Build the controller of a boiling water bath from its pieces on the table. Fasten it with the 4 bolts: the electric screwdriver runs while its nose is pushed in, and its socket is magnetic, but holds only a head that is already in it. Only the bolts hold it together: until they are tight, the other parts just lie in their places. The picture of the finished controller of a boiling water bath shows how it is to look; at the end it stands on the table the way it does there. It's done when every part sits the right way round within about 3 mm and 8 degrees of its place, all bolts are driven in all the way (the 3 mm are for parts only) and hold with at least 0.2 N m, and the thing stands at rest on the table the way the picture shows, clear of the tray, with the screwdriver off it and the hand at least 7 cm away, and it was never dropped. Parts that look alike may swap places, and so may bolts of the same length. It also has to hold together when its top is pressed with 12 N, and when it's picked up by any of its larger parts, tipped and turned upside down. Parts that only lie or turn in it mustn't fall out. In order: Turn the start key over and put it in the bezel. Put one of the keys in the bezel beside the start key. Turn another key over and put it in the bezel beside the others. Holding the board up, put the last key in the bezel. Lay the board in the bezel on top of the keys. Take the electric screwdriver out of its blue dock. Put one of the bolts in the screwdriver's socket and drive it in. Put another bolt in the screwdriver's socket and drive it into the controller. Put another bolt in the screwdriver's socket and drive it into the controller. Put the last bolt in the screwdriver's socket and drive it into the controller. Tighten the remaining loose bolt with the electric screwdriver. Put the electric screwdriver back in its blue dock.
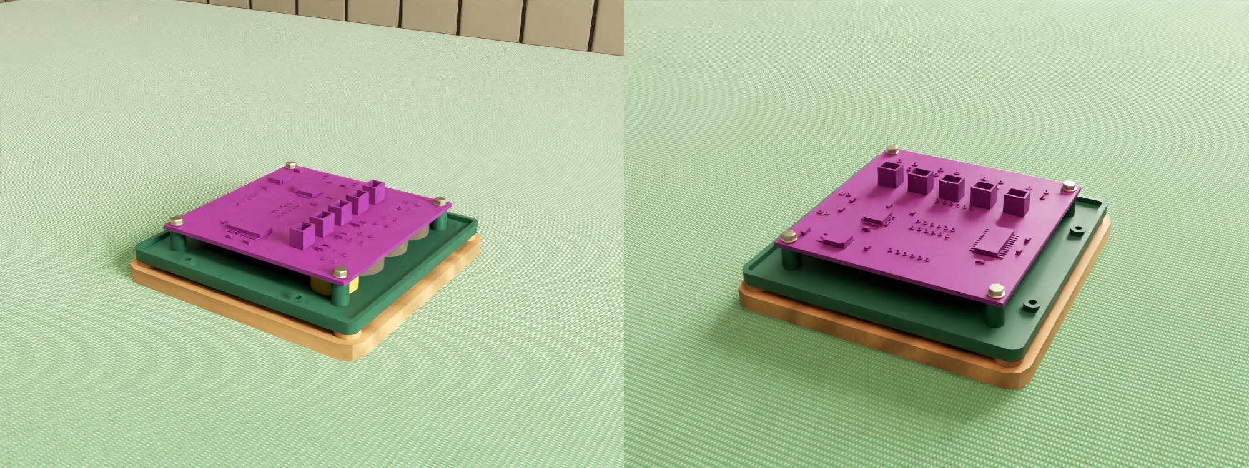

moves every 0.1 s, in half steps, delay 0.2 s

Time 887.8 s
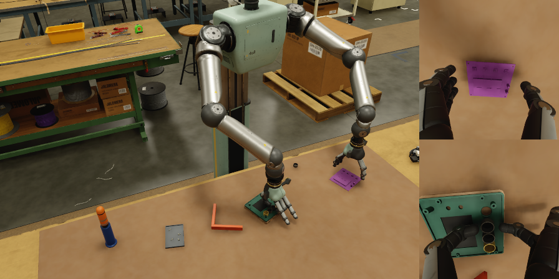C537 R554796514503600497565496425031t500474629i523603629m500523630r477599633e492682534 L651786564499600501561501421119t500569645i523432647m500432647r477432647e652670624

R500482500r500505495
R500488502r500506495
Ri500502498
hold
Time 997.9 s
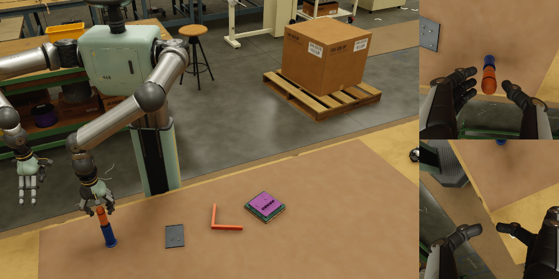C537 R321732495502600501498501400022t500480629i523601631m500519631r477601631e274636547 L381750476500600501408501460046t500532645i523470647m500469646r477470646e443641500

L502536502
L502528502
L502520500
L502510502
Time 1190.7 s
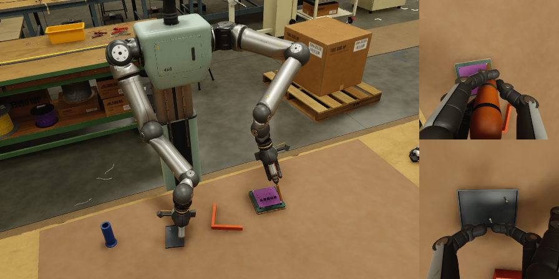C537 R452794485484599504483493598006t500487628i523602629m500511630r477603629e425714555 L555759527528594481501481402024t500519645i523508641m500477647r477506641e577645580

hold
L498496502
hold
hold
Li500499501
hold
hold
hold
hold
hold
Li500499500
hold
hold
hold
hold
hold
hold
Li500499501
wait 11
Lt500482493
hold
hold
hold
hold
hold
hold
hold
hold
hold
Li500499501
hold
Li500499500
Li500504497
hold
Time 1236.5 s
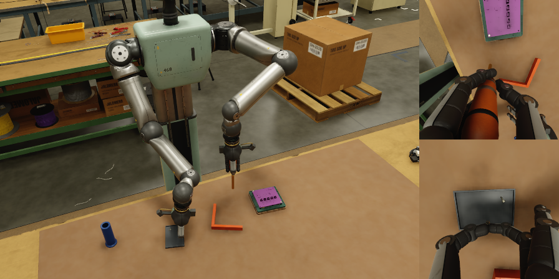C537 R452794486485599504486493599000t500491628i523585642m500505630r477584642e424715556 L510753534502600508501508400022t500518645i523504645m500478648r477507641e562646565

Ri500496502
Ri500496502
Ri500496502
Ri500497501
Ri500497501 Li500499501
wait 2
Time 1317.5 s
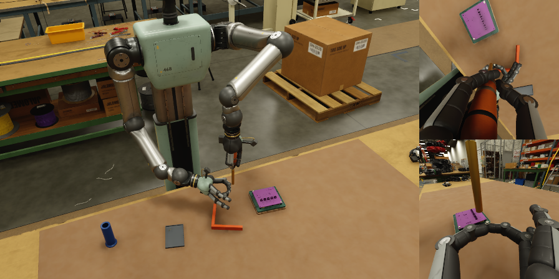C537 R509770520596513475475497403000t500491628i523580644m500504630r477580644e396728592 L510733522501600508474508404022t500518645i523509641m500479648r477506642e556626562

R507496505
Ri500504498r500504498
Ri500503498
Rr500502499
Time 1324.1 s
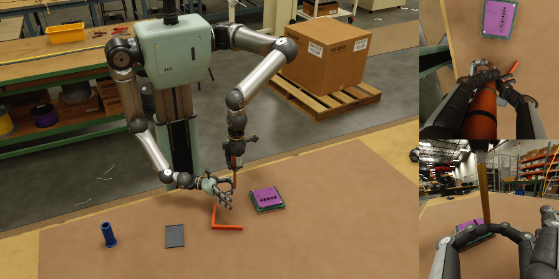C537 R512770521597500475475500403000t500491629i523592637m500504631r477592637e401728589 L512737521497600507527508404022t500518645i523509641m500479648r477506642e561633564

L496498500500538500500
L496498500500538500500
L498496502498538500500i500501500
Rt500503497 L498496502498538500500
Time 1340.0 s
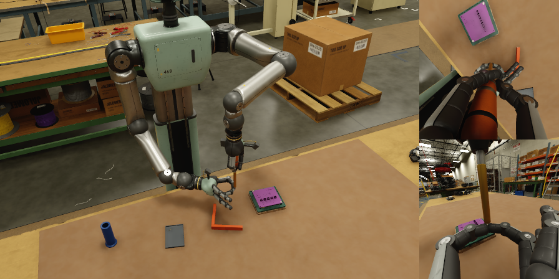C537 R512770521597500475475500403000t500491629i523592637m500504631r477592637e401730590 L512737521501600507474508404021t500518645i523509641m500479648r477506643e561647564

hold
hold
hold
hold
Lr500500499
hold
hold
hold
hold
Lr500500501
hold
hold
hold
Lr500500499
hold
hold
hold
Lr500500501
hold
hold
hold
Lr500500499
hold
hold
hold
hold
Lr500500501
hold
hold
hold
Lr500500499
hold
hold
hold
Lr500500501
hold
hold
hold
Lr500500499
hold
hold
hold
hold
Lr500500501
hold
hold
hold
Lr500500499
hold
hold
hold
Lr500500501
hold
hold
hold
Lr500500499
hold
hold
hold
hold
Lr500500501
hold
hold
hold
hold
Lr500500499
hold
hold
hold
hold
Lr500500501
hold
hold
hold
Lr500500499
hold
hold
hold
Lr500500501
hold
hold
hold
Lr500500499
hold
hold
hold
Lr500500501
hold
hold
hold
Lr500500499
hold
hold
hold
hold
Lr500500501
hold
hold
hold
Lr500500499
hold
hold
hold
Lr500500501
hold
hold
hold
Lr500500499
hold
hold
hold
Lr500500501
hold
hold
hold
Lr500500499
hold
hold
hold
hold
Lr500500501
hold
hold
hold
hold
Lr500500499
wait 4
Lr500500501
hold
hold
hold
Lr500500499
hold
hold
hold
Lr500500501
hold
hold
hold
Lr500500499
hold
hold
L498498502500496500500
L498498502500482500500r500500501
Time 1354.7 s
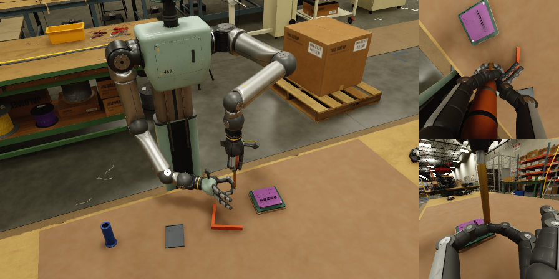C537 R512770521597500475475500403000t500491629i523592637m500504631r477592637e401730590 L512737521501600508474508404021t500518645i523509641m500479648r477506642e561647564

L500498502500470500500
L500498502500462500500i500500499
L500496502500460500500
L500498504500462500500
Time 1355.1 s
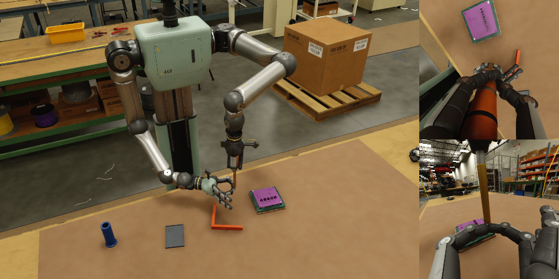C537 R512770521597500475475500403000t500491629i523592637m500504631r477592637e401730590 L512737521500600508486507401021t500518645i523509641m500479648r477506643e562648564

L498498504500462500500r500500499
L498498502500462500500
L500498502500462500500
L500498502500462500500
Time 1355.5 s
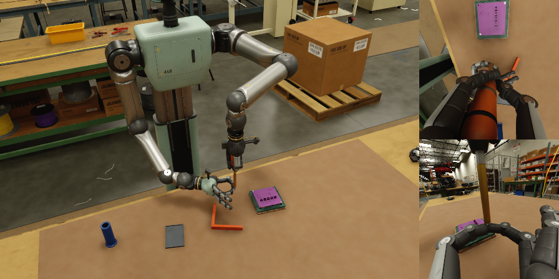C537 R512770521597500475475500403000t500491629i523592637m500504631r477592637e401730590 L512737521498600507512507401021t500518645i523509640m500479648r477506643e563649566

L498496502500468500500
L498496502500492500500
L498498502500510500500
L498498502500496500500
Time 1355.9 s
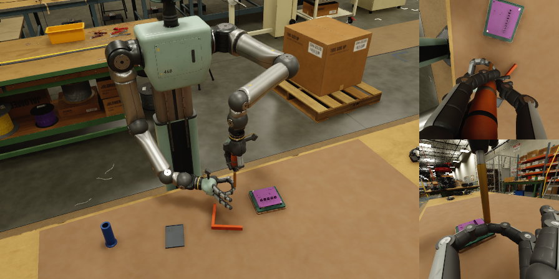C537 R512769521597500475475500403000t500491629i523592637m500504631r477592637e401730590 L512736521496600506542507410021t500518645i523509640m500479648r477506642e564651567

L498498502500474500500r500500501
L500498504500464500500
L500498504500462500500
L500498504500460500500
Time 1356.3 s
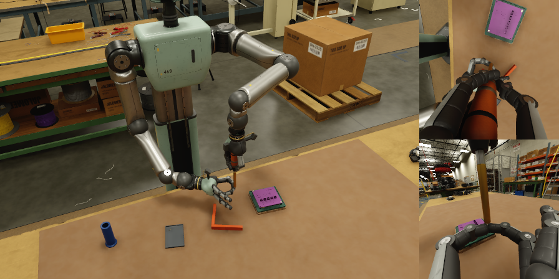C537 R512770521597500475475500403000t500491629i523592637m500504631r477592637e401730590 L512737521495600506547507412021t500518645i523509640m500479648r477506642e565651567

L498498502500462500500
L498496502500462500500
L498498504500462500500r500500499
L498498504500462500500
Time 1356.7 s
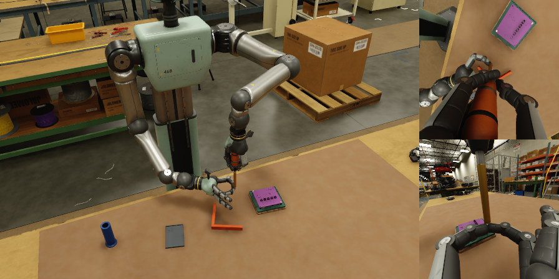C537 R512770521597500475475500403000t500491629i523592637m500504631r477592637e401730590 L513737522494600504571507430021t500518645i523509640m500479648r477506643e566653569

L498498502500468500500
L498496502500492500500
Rm500497498 L498498502500514500500
L498498500500520500500
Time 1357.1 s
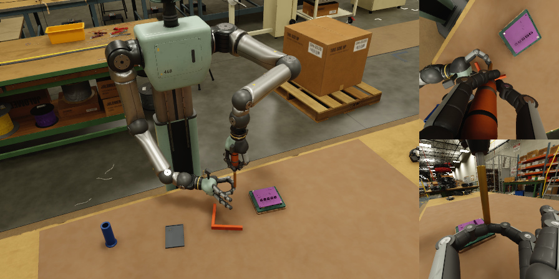C537 R512769521597500475475500403000t500491629i523592637m500504631r477592637e401730590 L513737522493600503586507450021t500518645i523509640m500479648r477506642e567654570

L498498500500516500500
L498496502500510500500r500499501
Rm500497499
hold
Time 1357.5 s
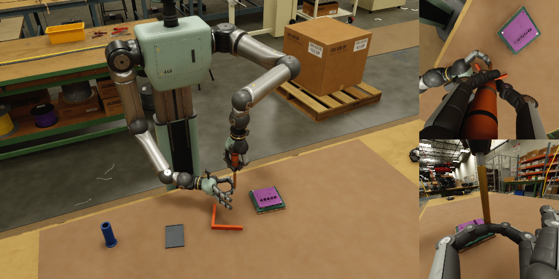C537 R512770521597500475475500403000t500491628i523592637m500504631r477592637e401730590 L513737522493600503582507443021t500518645i523509640m500479648r477506642e567654570

hold
Lr500501500e500492498
hold
hold
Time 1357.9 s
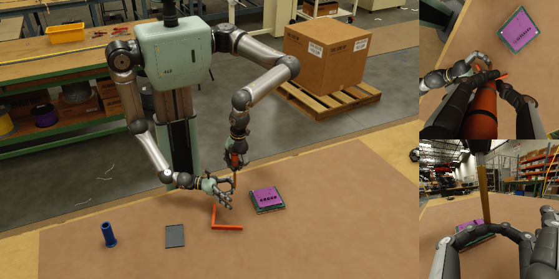C537 R512769521597500475475500403000t500491628i523592637m500504631r477592637e401730590 L513737522493600504581507441021t500518645i523509640m500479648r477506643e567654570

hold
hold
L498498502
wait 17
Lr500500499
hold
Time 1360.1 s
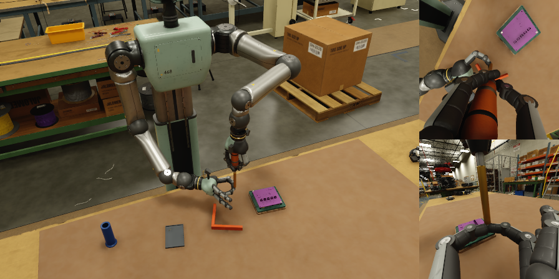C537 R512770521597500475475500403000t500491628i523592637m500504631r477592637e401731591 L513737522493600504581507441021t500518645i523509640m500479648r477506642e567653569

hold
hold
hold
hold
Lr500500501
hold
hold
hold
Lr500500499
hold
hold
hold
Lr500500501
hold
hold
hold
hold
Lr500500499
hold
hold
hold
hold
Lr500500501
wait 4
Lr500500499
Rr500499500
Ri500498501r500498501
Ri500496502r500497502
Rt500503497i500495503r500495503
Rt500503498m500498499 Lr500500501
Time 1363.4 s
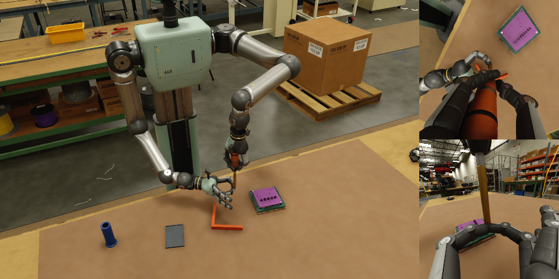C537 R512770521597500475475500403000t500491628i523591638m500504631r477591638e401731591 L513737522493600504581507441021t500518645i523509640m500479648r477506642e567653569

Rt500502498
Rr500501500
Ri500502499r500502499
Rt500502499i500503499r500503498
Ri500503498 L498494502r500500499e498492498
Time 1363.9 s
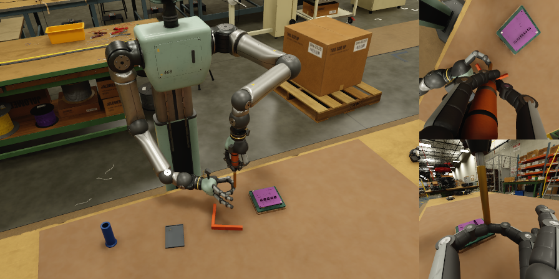C537 R512770521597500475475500403000t500491628i523587640m500504631r477587640e401731591 L513737522493600504581507441021t500518645i523509640m500479648r477506643e567653569

Ri500502499m500499500r500503498 L498492502e500484498
Ri500502499 L498488500
Ri500502499m500499499r500502499 L496486502500504500500e498478496
Ri500501499 L496480500498514500500e495462492
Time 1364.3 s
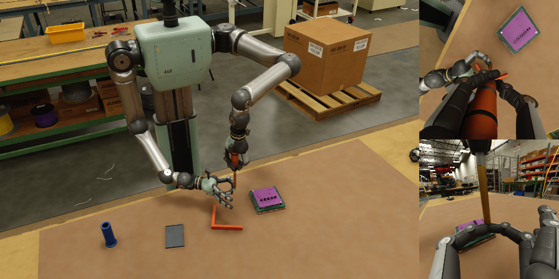C537 R512770521597500475475500403000t500491629i523590639m500505631r477590638e401730590 L513737522493600504581507441021t500518645i523509640m500479648r477506642e567651569

Rt500501499m500497498r500501499e502500496 L496484498500526500500r500500501e491456489
Ri500501499 L492490497500534500500e484454484
Re500506500 L489490495500536500500e480450484
Rt500501500 L489490495500536500500e476450484
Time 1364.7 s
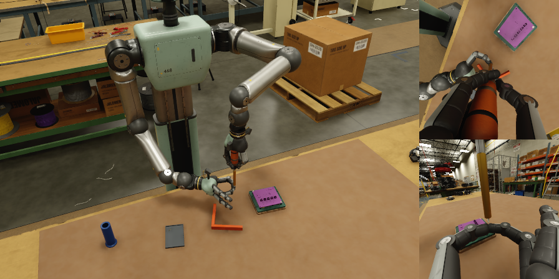C537 R512770521597500475475500403000t500492628i523591638m500504630r477592638e401729590 L512734521494600504572507431021t500518645i523509640m500479648r477506642e566644568

Rr500501500e500510502 L492494499500530500500e481466488
L494490499500516500500r500500499
hold
hold
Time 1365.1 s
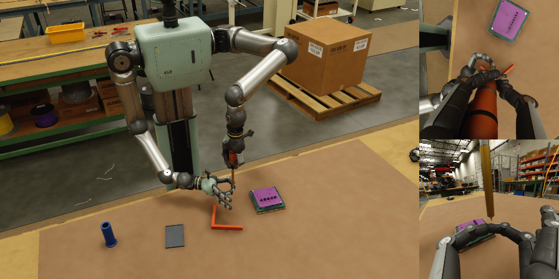C537 R512769521597500475475500403000t500491628i523592637m500504630r477593637e401731591 L510732520495600505553507416021t500518645i523509640m500479648r477506643e562634565

hold
Rr500501499 Lr500500501
hold
Rr500500499
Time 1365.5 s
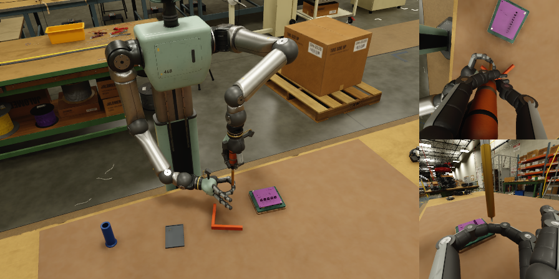C537 R512770521597500475475500403000t500491629i523592637m500504630r477593637e401730590 L510733520495600506553508415021t500518645i523509640m500479648r477506642e561634565

Rr500499500
Lr500500499
hold
hold
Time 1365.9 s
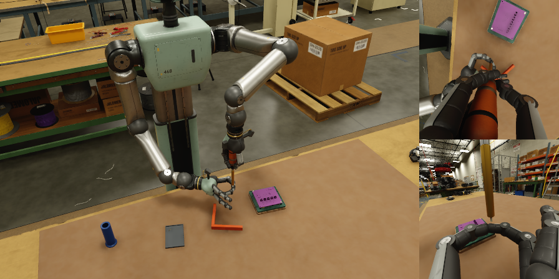C537 R512769521597500475475500403000t500491629i523592637m500504630r477592637e401730590 L510733520495600506553508415021t500518645i523509640m500479648r477506643e561634565

hold
Lr500500501
hold
hold
hold
